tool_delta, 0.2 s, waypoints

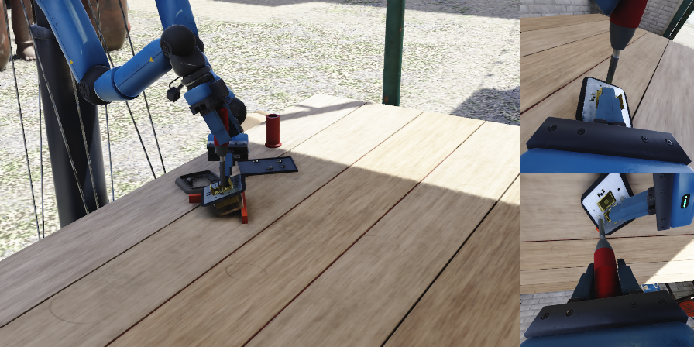R -81 543 1489, 45 87 -20, 39 1 92, 38. L -95 661 1532, -5 39 -92, -100 0 6, 0. Base. Camera 740, -1 39 92, 100 2 0

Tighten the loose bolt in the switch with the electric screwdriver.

R495491500500500500490 L491500503500497500500 B500500500
